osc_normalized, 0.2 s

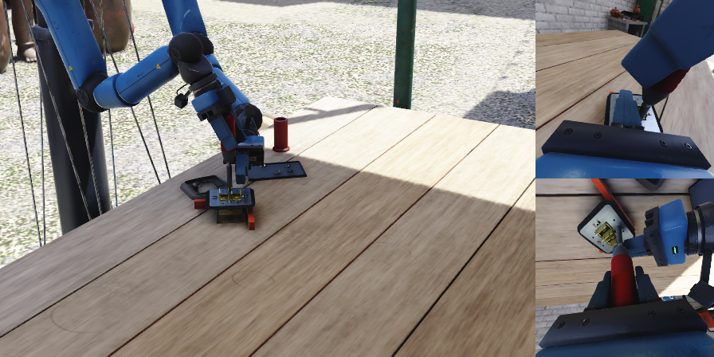R 612 -208 170, 49 8 -87, -16 99 -1, 38. L 627 -214 90, 47 -84 -28, -87 -49 0, 0. Base. Camera 1512 -1474 740, -50 77 -39, 84 53 -2

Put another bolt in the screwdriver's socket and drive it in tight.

[-0.001, -0.001, -0.007, 0.000, 0.000, 0.000, 0.40, 0.000, 0.000, 0.000, 0.000, 0.000, 0.000, 1.00, 0.000, 0.000, 0.000]
